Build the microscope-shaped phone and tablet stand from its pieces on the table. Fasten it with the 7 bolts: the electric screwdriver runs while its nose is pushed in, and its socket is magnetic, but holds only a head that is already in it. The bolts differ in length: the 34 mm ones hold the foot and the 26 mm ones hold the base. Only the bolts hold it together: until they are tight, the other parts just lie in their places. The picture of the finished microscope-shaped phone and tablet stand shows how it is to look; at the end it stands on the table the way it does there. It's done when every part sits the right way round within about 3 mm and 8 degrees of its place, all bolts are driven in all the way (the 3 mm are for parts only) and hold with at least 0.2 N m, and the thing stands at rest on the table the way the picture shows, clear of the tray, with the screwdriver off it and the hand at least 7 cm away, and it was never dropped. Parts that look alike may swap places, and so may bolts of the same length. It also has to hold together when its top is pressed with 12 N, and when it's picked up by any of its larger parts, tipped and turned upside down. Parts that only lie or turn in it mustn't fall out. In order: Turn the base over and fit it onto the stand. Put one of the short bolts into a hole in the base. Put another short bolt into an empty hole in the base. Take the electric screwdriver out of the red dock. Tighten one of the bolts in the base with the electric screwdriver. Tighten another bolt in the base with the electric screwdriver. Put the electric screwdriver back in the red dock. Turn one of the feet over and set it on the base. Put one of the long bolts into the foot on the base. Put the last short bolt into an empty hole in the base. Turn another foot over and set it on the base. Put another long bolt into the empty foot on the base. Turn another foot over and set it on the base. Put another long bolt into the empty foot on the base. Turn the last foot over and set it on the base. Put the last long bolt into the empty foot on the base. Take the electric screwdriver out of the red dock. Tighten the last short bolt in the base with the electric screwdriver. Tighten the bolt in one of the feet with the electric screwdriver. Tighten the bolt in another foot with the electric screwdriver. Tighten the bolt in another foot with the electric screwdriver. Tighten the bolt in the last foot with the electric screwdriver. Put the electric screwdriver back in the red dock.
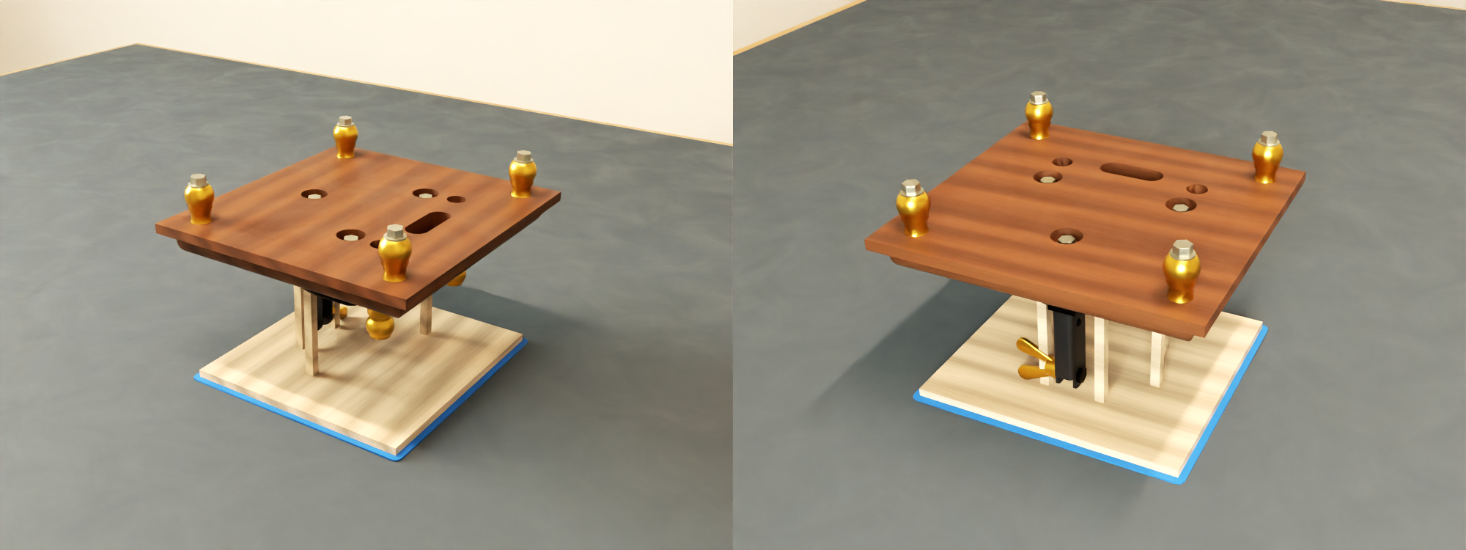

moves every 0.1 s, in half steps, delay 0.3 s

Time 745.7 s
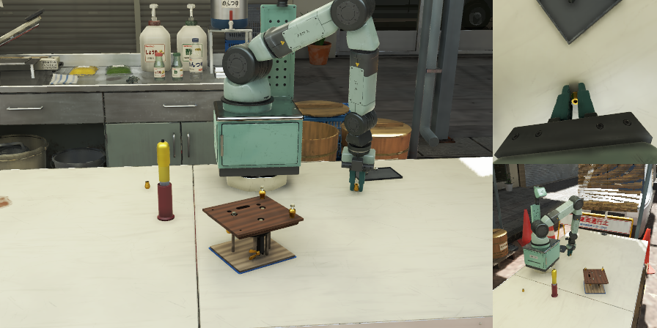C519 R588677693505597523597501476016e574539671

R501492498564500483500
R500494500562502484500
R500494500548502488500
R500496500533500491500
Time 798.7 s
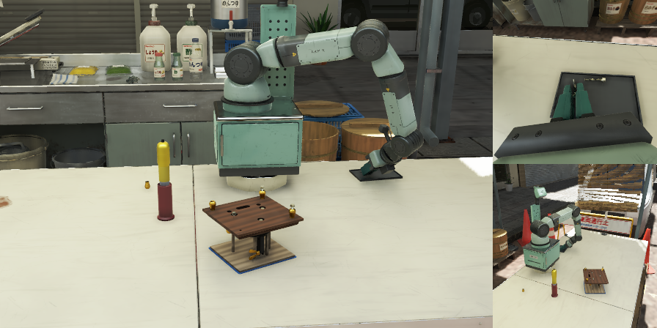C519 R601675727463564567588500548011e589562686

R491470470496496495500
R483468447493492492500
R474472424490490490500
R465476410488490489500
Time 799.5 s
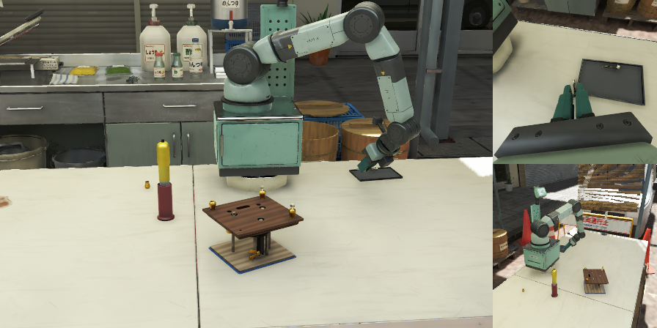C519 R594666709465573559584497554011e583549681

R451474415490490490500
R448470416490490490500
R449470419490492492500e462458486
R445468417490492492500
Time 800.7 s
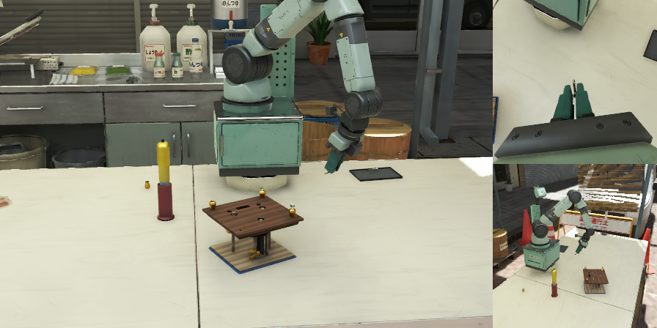C519 R562647655474590535570493571011e556523666

R432468425491490491500
R428468423490490490500
R426470422489492491500
R426476427489492491500
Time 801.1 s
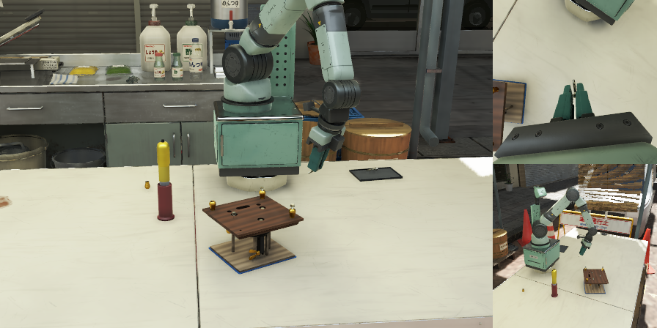C519 R548641639479593529565492576011e544517662

R423480428490490490500
R424482430490490490500e450492486
R423484432490490490500
R423488437488490489500
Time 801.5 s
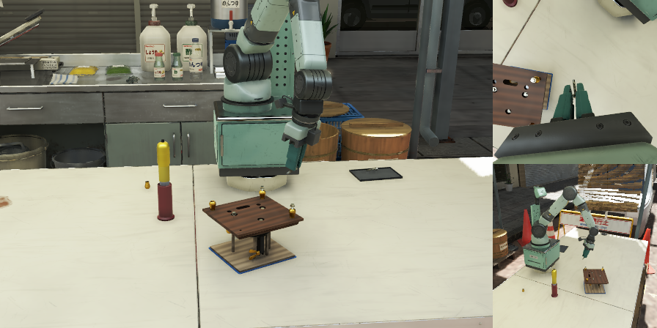C519 R532635623484597520559493580011e532513660

R421492436488490489500
R424498439488490489500
R419506444489490487500
R421510449487490486500
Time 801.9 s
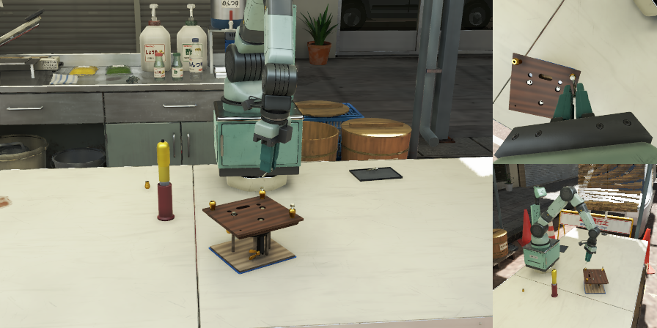C519 R516631609491599511553495585011e520512656

R421514454487488486500
R429516463488488489500
R444516473491492491500
R466512483492496493500
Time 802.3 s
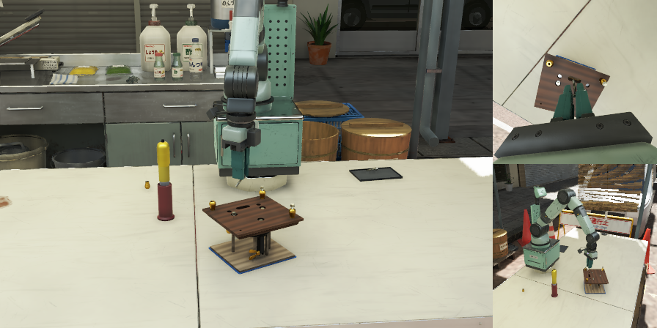C519 R499633597500600503545497589011e506514651

R480508491
R489504496498498499500
hold
hold
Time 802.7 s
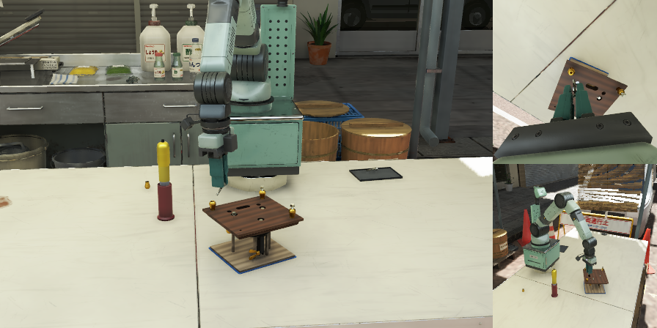C519 R489636592506600497540500591011e494517648

hold
hold
hold
hold
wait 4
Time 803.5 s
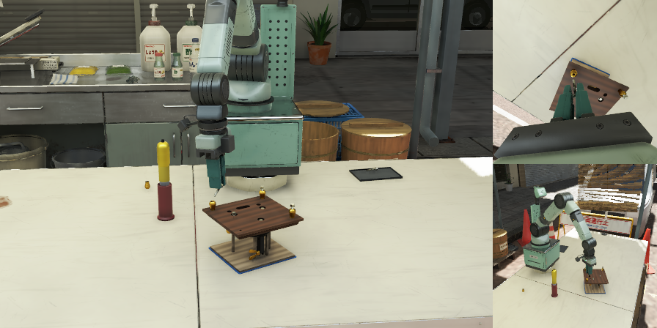C519 R488636592507600497540500592011e493517648

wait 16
R500502500
R497504501
R496508503
R494510503
R495510504
R496508503
R496508503
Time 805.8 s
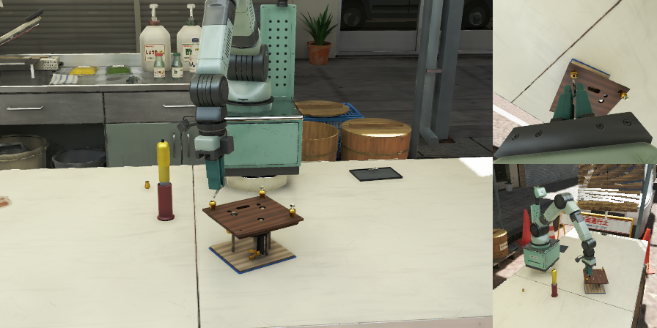C519 R487637592507600497540500592011e492518648

R497506501
R499504502
R500504500
R500504500
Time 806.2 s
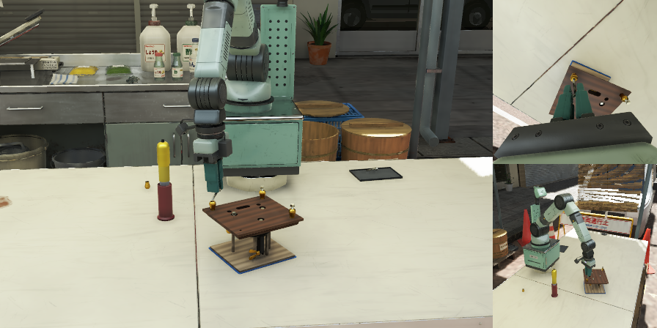C519 R486639593507600497540500592011e492519647

R500504500
R500504500
hold
R500500500
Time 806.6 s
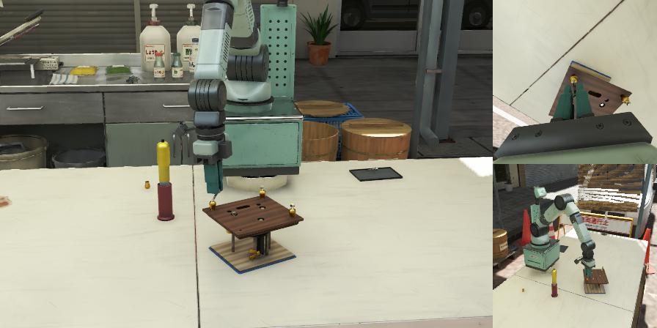C519 R486640593507600497540500592011e491519647

hold
hold
hold
hold
hold
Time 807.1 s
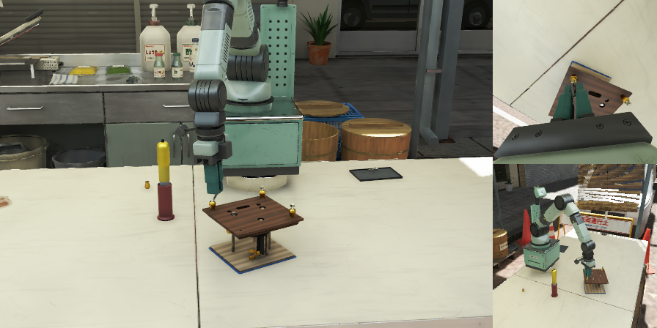C519 R486640593507600497540500592011e491519646

hold
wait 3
R500502500
R503504499
hold
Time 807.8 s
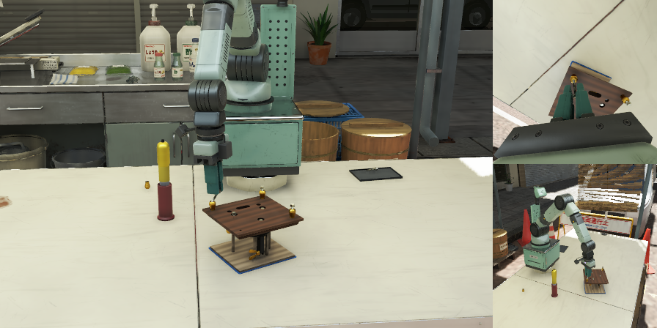C519 R486640593507600497540500592011e491519646

R503504499499500497500
R502502501498500495500
R499502502495500488500
R495502502491500479500
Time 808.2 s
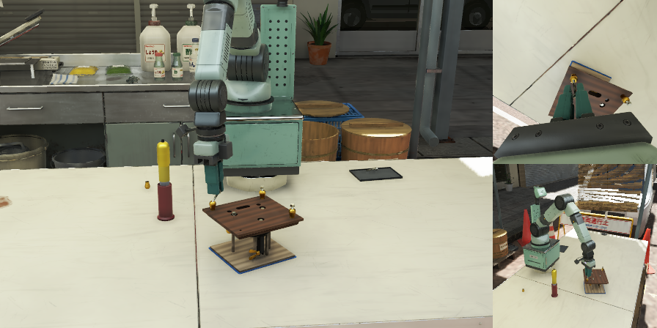C519 R486640593507600497540500592011e492519646

R494502503489500471500
R493502505488500468500
R491502504486500467500
R489500503486500467500
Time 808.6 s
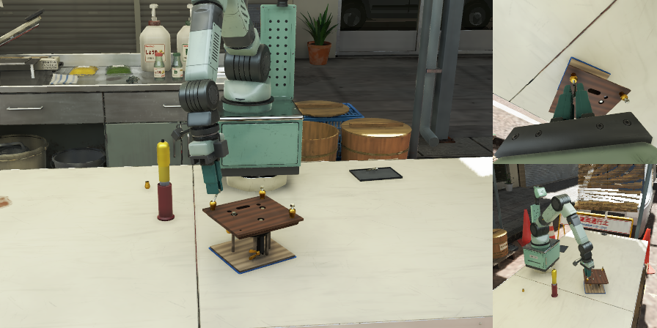C519 R486640593518598492540500592011e485519648

R492500502486500467500
R492500502486500467500
R492500502490500476500
R497500501495500488500
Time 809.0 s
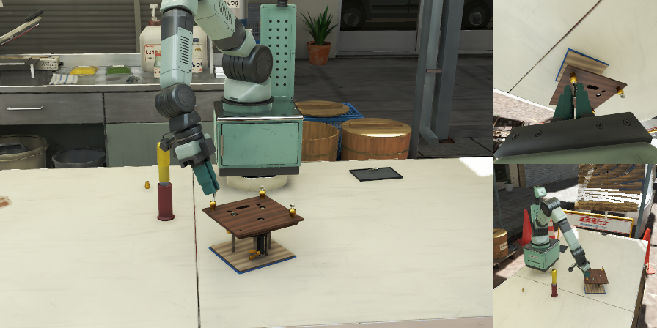C519 R484640594540590484539499592011e465523653

hold
hold
hold
Re472514514
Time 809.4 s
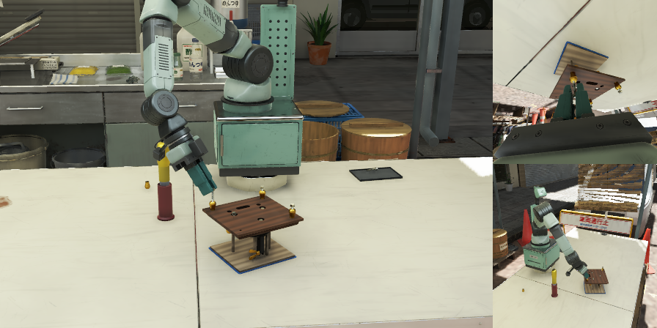C519 R483641594552583479540499592011e452529658

hold
R497500501
hold
hold
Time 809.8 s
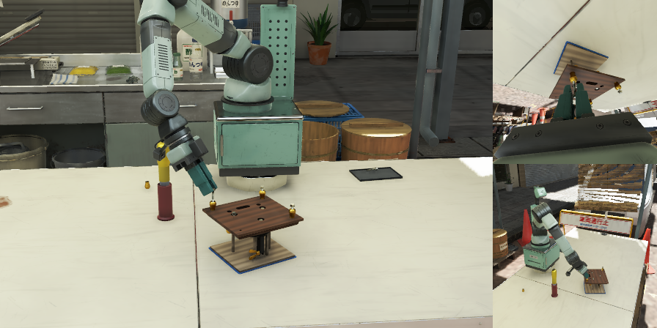C519 R483641594552583479539499592011e450530659

R500500500
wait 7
R501502498
R501506498
R501508498
R501510498
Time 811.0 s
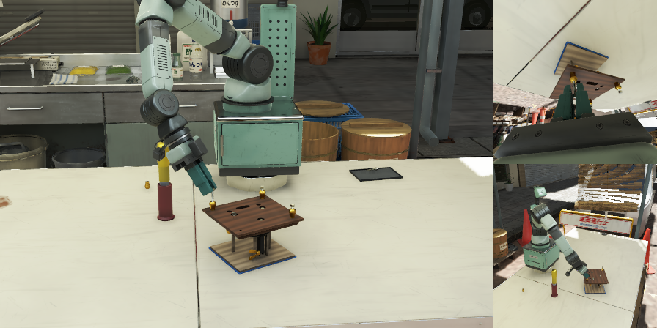C519 R483641594552583479539499592011e448531660

R501510498
R498510499
R498508499
R501508498
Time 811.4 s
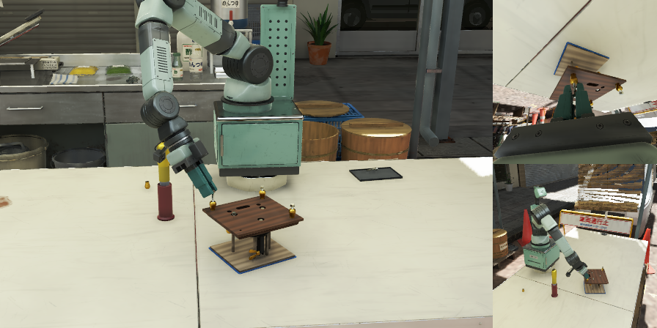C519 R483642594552583479539499592011e448532659

R501508498
R500508500
R500506500
R500506500
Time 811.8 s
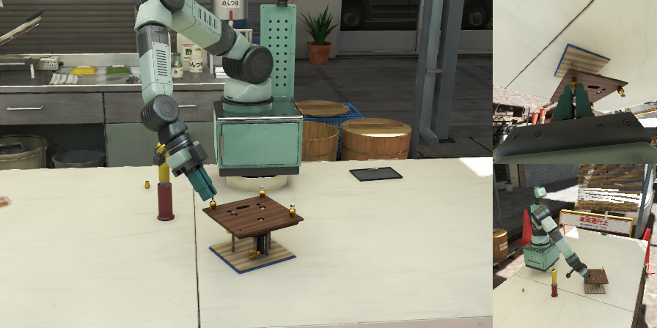C519 R483644593552583479539499592011e447533658

hold
R499502502
hold
hold
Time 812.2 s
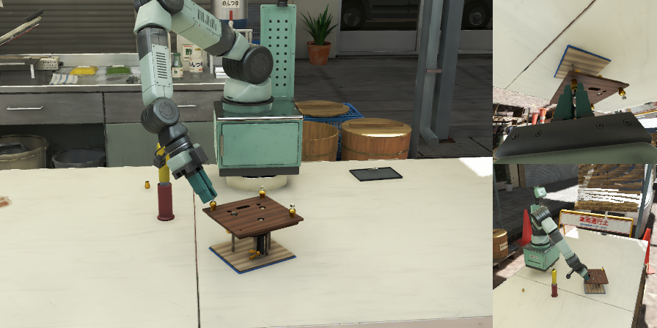C519 R483646593552583479539499592011e447534658

hold
hold
hold
R500500500500500500514
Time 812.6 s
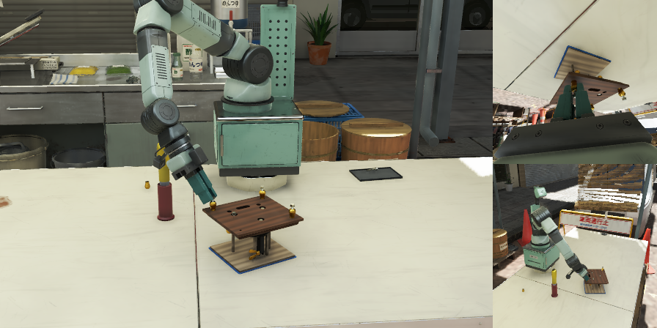C519 R483646594552583479539499592011e447535658

R500500500500500500511
hold
hold
hold
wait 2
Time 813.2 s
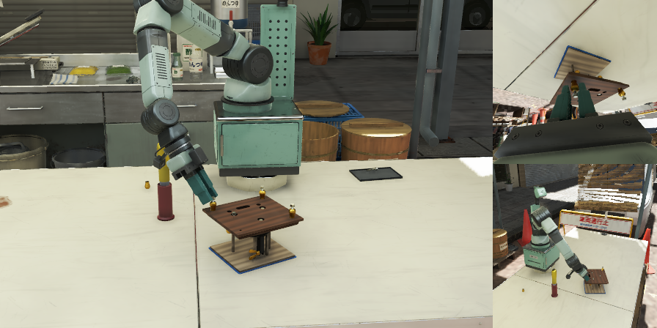C519 R483646594552583479539499592022e447535658

hold
hold
hold
hold
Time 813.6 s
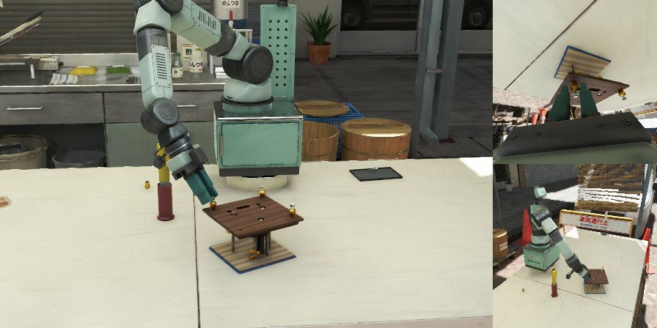C519 R483646594552583479539499592022e447535658

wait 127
R500496500
R500486500500502500500
R495476497504506497500
R488472493509514496500
R475476488517526494500
R464488482526540490500
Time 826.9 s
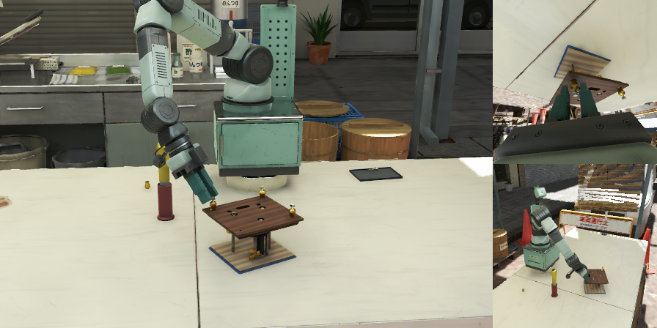C519 R483645594552583478540499592022e447534658

R453494481532548488522
R450496483534552489500
R448496487533552491500
R449498492530548491500
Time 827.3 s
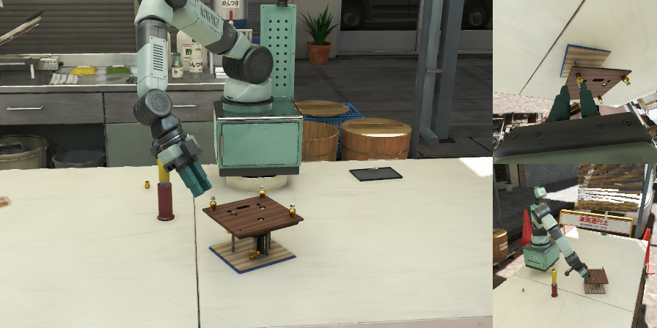C519 R478640591552583479556486582022e450531658

R449500497530548491500
R448500503531550490500
R449502509530552491500
R448504512532554492500
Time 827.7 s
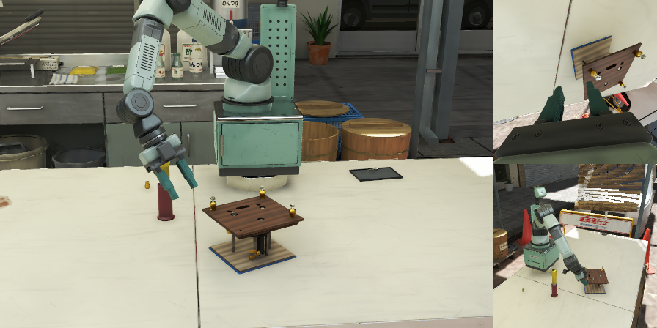C519 R467639588550584479579465550044e452531655

R450504516529554493500
R453504519529552493500
R454504525528552495500
R455506528528554495500
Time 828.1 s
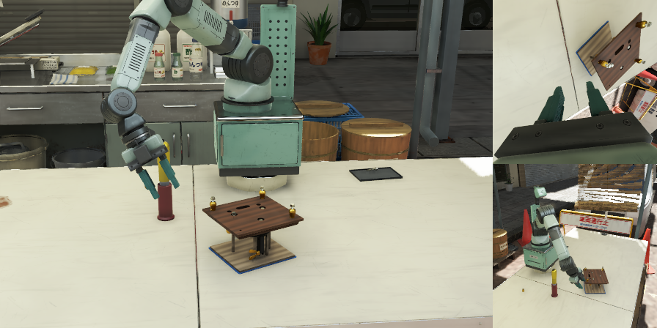C519 R456640590548585480588453508044e453532654

R453508536528556495500
R457510540526556494500
R460510544525554496500
R463512546525554496500
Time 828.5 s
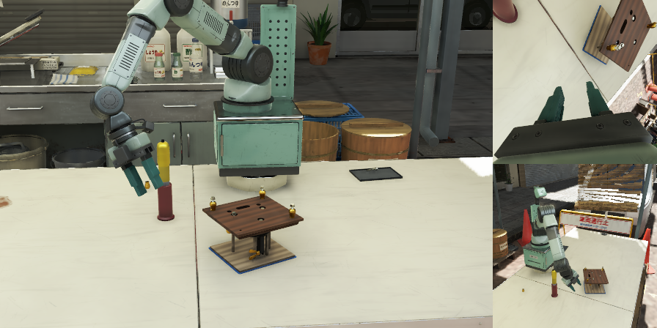C519 R446641595543588480580452463044e454531654

R468512549524554497500
R468514553524556497500
R468514558524556497500
R470516561524558497500
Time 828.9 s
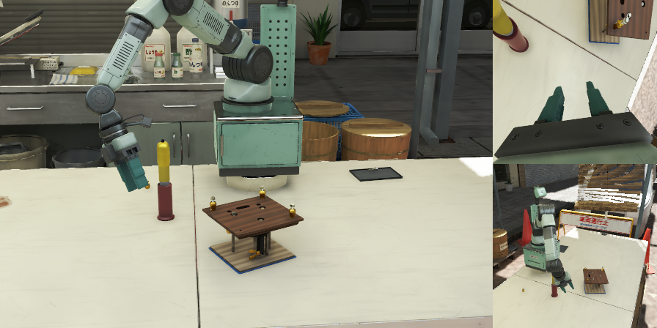C519 R438643604539590480555460427044e454530655

R473518565525560500500
R476520567522560501500
R478518568521558500500
R481518572521556500500
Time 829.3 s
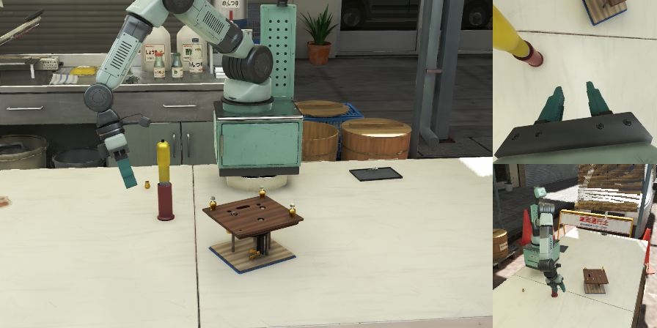C519 R431646616532593481519474405044e455528656

R486520575520556502500
R489524578519558503500e506498497
R490526584520562504500
R493524583518560505500
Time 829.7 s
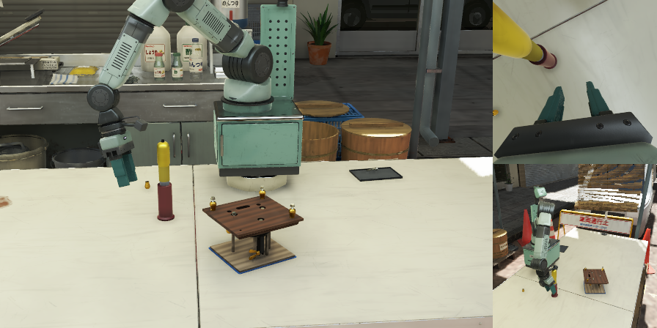C519 R426650630524596484476490403044e456527657

R496524585518560505500
R500524582515558506500
R504526583515556506500
R510530585514558508500
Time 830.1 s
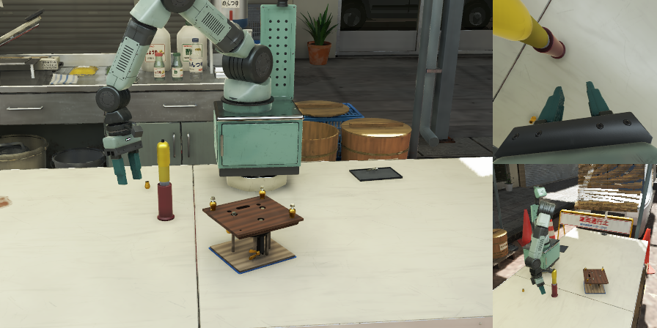C519 R424655648515598488437500422044e456526657

R513532587514556508500
R515530584511550509500
R515526572508540507500
R514518553507526504500
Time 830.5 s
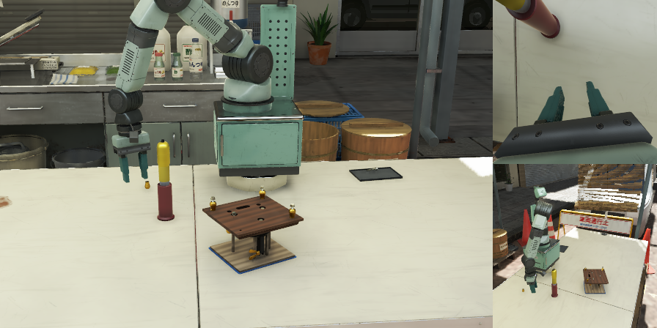C519 R425661665507600494410503456044e452527660

R510512535505516503500
R505506519502508501500
R501504510500504500500
R501502503500502500500
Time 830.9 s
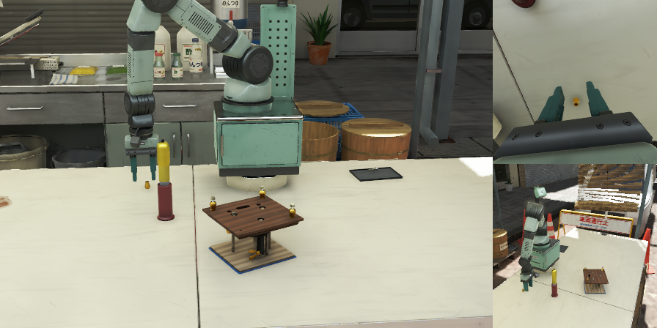C519 R428666681501600499401501485044e444528668

R500500500
hold
hold
hold
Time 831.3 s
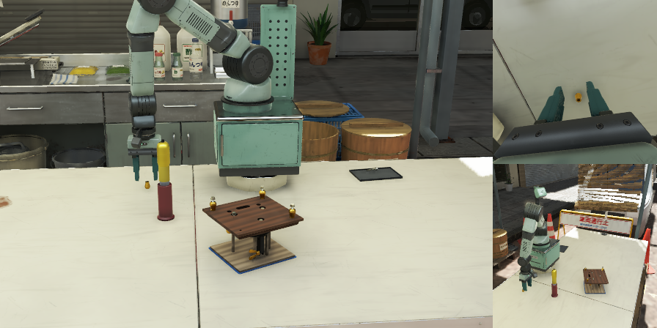C519 R429667683500600500401500489044e442529669

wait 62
R499502502500500500488
R499506506
R497514514
R496522523
R496530528
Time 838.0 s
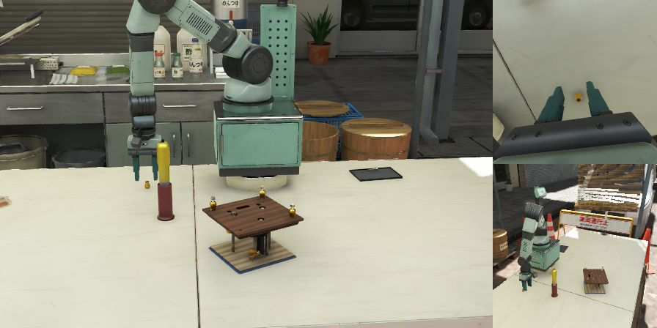C519 R428667683500600500401500489044e442529669

R496532528499500502500
R496530523
R499522513
R500514504
